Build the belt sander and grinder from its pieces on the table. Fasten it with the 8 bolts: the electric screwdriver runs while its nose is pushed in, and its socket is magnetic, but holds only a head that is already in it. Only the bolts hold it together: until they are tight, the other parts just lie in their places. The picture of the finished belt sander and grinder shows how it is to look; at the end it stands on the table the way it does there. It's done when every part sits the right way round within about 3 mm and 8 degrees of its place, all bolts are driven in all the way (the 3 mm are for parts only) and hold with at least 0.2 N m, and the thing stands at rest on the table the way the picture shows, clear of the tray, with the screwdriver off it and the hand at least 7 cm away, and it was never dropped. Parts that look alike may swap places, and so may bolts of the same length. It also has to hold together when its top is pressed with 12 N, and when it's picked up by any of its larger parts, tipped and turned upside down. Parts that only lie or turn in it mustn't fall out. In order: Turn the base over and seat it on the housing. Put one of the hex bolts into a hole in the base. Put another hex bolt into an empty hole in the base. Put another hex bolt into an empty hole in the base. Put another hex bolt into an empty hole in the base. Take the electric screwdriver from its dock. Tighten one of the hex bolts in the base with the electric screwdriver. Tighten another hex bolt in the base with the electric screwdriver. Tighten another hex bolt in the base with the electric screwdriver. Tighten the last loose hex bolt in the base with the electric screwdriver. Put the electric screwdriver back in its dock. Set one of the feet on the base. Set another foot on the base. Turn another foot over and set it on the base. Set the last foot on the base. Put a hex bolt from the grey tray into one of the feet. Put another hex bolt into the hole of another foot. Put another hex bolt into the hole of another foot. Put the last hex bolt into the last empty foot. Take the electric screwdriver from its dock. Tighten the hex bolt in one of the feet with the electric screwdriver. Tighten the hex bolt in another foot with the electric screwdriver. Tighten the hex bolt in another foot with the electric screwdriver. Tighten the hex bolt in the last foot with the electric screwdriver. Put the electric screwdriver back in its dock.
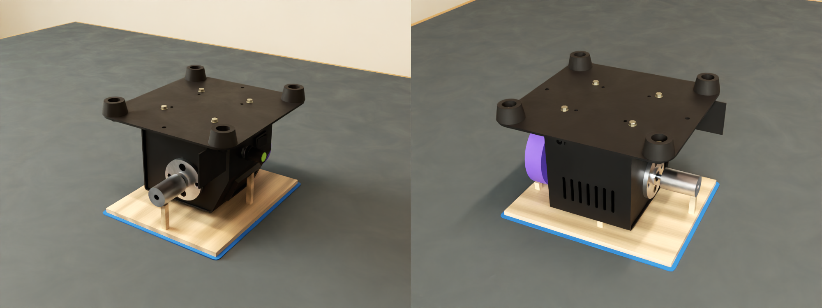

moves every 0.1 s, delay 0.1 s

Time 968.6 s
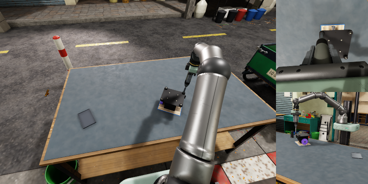C546 R588652423498600503467502406035e564571338

hold
R500506500
hold
R500507500
hold
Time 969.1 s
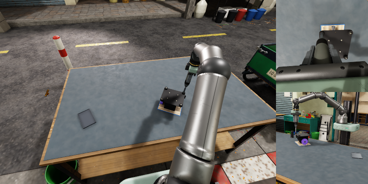C546 R588652423498600503467503406035e564571338

R500506500
hold
R500506500
hold
R500506500
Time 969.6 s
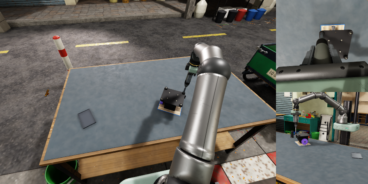C546 R588653423498600503467502406035e564571338

hold
hold
R500507500
hold
hold
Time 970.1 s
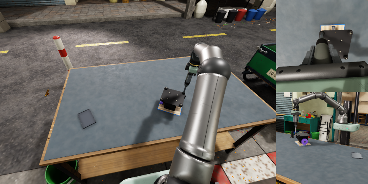C546 R588653423498600503467502406036e564571338

hold
hold
hold
hold
hold
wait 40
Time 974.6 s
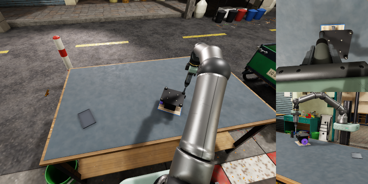C546 R588653423498600503467502406036e564571338

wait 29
R500503500
R499497500
R499490500
R499485499
R492482502
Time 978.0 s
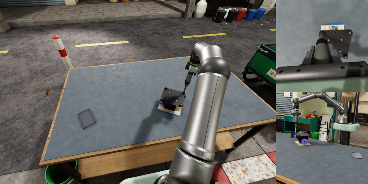C546 R587650423499600503467502406036e563570337

R480490507
R468497514
R462498518
R462499518500500501500
R463500517
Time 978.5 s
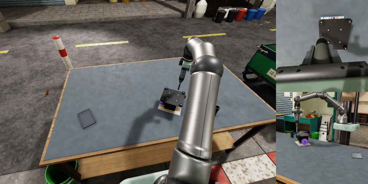C546 R573646429498600503467502406036e555573342

R464500515500500501500
R465500514
R471501511
R482503506
R492504502
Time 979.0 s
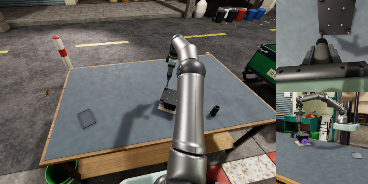C546 R555647437497600502467501406036e547578347

R497502501
hold
hold
hold
hold
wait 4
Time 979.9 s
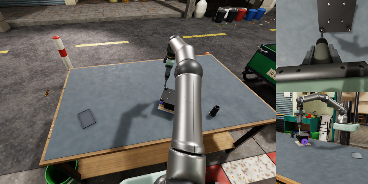C546 R553648437497600503467501406036e547579347

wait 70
R502499499
R504499498
R504499498
R504500498
R504500498
R504499499
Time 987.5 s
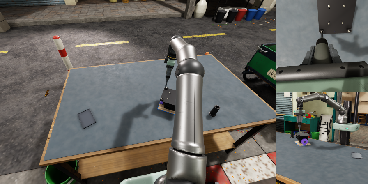C546 R555649436497600503467501406036e548578346

hold
hold
hold
R500499499
hold
hold
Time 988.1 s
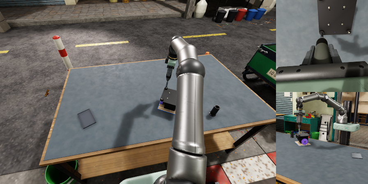C546 R556649436497600503467501406036e548578346

hold
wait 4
R499499499501500499500
hold
hold
hold
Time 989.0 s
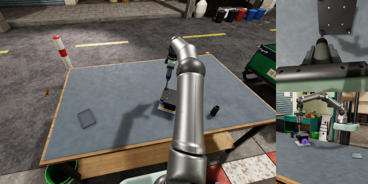C546 R556649436498600503467502406036e548576346

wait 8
R500499500
R500500500
hold
R500500500
R500500500
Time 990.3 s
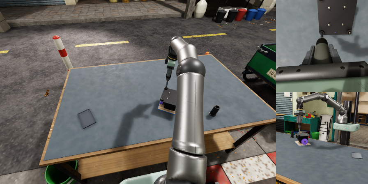C546 R556649436498600503467502406036e548577346

hold
R500500499
hold
R500501500
hold
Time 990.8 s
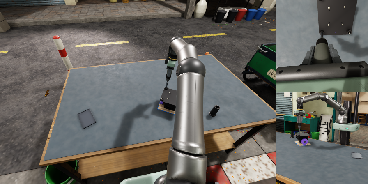C546 R556650436498600503467502406036e548577346

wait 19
R500499500
R500498500
hold
hold
hold
hold
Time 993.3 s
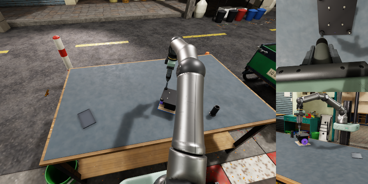C546 R556650436498600503467502406036e548577346

hold
R500498500
hold
hold
hold
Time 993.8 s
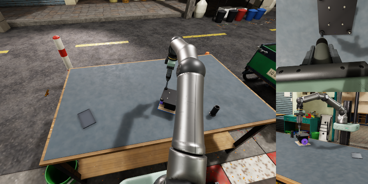C546 R556650436498600503467502406036e548577346

hold
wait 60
R500499500499500500500
hold
R500499501
R500498501
